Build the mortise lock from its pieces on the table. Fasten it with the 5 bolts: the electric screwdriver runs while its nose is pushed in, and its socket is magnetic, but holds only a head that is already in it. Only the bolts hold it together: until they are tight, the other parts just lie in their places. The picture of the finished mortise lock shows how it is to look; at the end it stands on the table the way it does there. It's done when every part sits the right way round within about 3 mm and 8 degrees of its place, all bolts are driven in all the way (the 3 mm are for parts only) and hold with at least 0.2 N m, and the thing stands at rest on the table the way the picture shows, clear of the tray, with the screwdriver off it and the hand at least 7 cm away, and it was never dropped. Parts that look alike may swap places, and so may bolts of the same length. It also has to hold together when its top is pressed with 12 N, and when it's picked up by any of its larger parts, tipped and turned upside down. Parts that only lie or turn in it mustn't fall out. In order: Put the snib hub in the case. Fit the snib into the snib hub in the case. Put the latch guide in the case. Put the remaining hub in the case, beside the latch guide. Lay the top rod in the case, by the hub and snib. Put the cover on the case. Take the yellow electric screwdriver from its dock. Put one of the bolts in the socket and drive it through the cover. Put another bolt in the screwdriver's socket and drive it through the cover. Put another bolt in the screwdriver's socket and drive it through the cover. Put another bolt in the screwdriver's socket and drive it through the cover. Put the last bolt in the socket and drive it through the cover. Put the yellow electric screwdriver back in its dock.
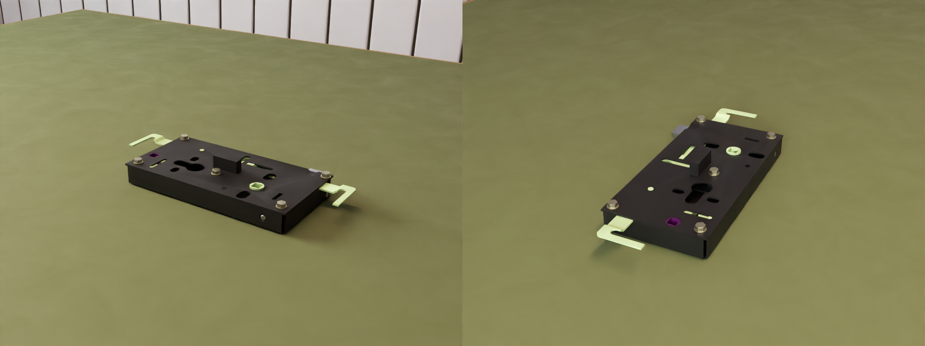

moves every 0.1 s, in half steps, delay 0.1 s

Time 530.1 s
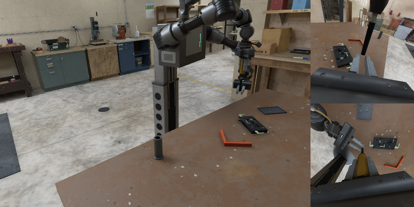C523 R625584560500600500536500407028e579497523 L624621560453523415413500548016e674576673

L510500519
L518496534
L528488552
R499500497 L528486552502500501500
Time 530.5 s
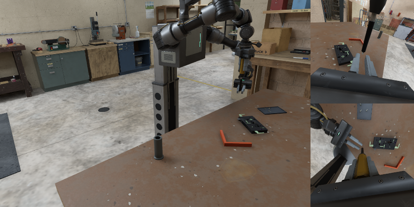C523 R625584560500600500536500407028e579497523 L627621564453523415412500548016e674575678

R498504495 L517492529504498506500
R495518479 L511502506515494516496e506486502
R491538454 L515510493533488533500
R487556434501500498500 L521514488547480546500
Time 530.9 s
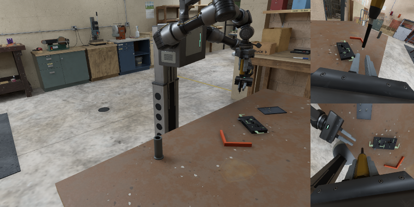C523 R624587558500600500536500407028e578499520 L631620571454526415411489545013e676570684

R484568424 L525516490556474556500
R484570426501500498500 L529516491560470558500
R485566435e479540457 L528514493555468554500
R488560451 L526516492554464551500
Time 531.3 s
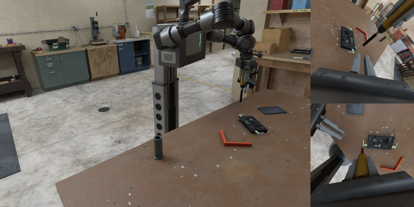C523 R622601543501600501536500407028e574509509 L637623569456541420419444516012e677567681

R492550469 L528516493557460554500e509478474
R496534486 L531516492559454555500
R499518496 L532516492559450555500
L530516494560446553500
